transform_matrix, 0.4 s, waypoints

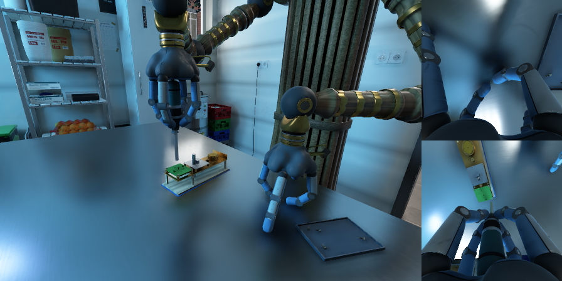R 711 44 229, 0 0 -100, 77 63 0, 24, tips 0 -21 178, 21 0 178, -1 23 178, -23 -1 178. L 486 262 2, 0 0 -100, -34 94 0, 13, tips 0 16 163, 145 0 159, 0 -17 163, -146 0 158. Base. Camera 945 519 345, -57 -76 -32, -80 60 1
right matrix: -0.634 0.774 0.004 0.711 0.774 0.634 -0.001 0.044 -0.004 0.002 -1.000 0.229; gripper: 0.024; thumb: 0.000 -0.021 0.178; index: 0.021 0.000 0.178; middle: -0.001 0.023 0.178; ring: -0.023 -0.001 0.178
left matrix: -0.941 -0.337 0.000 0.486 -0.337 0.941 0.003 0.262 -0.001 0.003 -1.000 0.002; gripper: 0.013; thumb: 0.000 0.016 0.163; index: 0.145 0.000 0.159; middle: 0.000 -0.017 0.163; ring: -0.146 0.000 0.158
base: 0.000 0.000 0.000

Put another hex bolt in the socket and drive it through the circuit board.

right matrix: -0.634 0.773 0.004 0.711 0.773 0.634 -0.001 0.044 -0.003 0.002 -1.000 0.230; gripper: 0.009; thumb: 0.002 0.007 0.160; index: -0.018 0.000 0.149; middle: 0.000 -0.016 0.150; ring: 0.016 0.000 0.149
left matrix: -0.942 -0.337 0.000 0.486 -0.337 0.942 0.003 0.262 -0.001 0.003 -1.000 0.002; gripper: 0.000; thumb: 0.000 0.008 0.163; index: 0.146 0.000 0.158; middle: 0.000 -0.009 0.163
